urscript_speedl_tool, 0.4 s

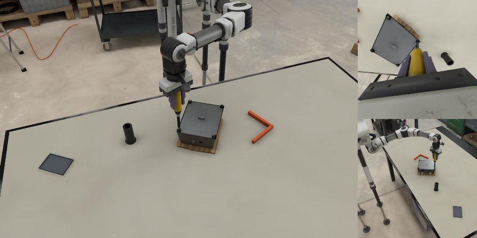R -31 713 775, 1 100 0, -80 1 -61, 30. Base. Camera 954, -3 72 70, 100 4 0

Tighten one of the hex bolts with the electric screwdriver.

speedl(in_tool([0.001, 0.003, 0.005, 0.00, 0.00, 0.00]), a=5)
rq_move(208)
set_base([0.000, 0.000, 0.000])
